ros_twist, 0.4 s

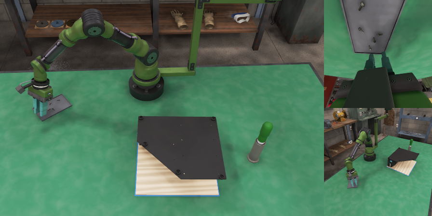R 155 -467 35, 30 -20 -93, 56 83 0, 23. Camera 1041 -29 1005, -67 7 -74, 8 100 3

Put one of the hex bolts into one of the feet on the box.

twist: {linear: {x: -0.007, y: -0.007, z: 0.012}, angular: {x: 0.02, y: 0.03, z: 0.01}}
gripper: {position: 0.023}
